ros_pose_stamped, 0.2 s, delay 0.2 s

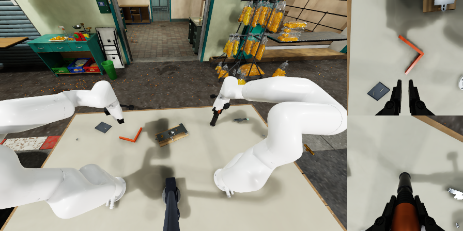R 483 -385 160, 0 -1 -100, 39 -92 1, 36. L 430 311 198, 0 0 -100, -96 -28 0, 13. Camera -82 -6 805, 65 -5 -76, -8 -100 0
right_pose: {position: {x: 0.4830, y: -0.3850, z: 0.1605}, orientation: {x: 0.981, y: 0.196, z: 0.001, w: 0.004}}
right_gripper: {position: 0.0356}
left_pose: {position: {x: 0.4295, y: 0.3114, z: 0.1982}, orientation: {x: -0.801, y: 0.599, z: 0.000, w: 0.002}}
left_gripper: {position: 0.0133}

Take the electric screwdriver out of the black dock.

right_pose: {position: {x: 0.4842, y: -0.3856, z: 0.2025}, orientation: {x: 0.980, y: 0.196, z: 0.001, w: 0.007}}
right_gripper: {position: 0.0200}
left_pose: {position: {x: 0.4293, y: 0.3113, z: 0.1981}, orientation: {x: -0.801, y: 0.599, z: 0.000, w: 0.002}}
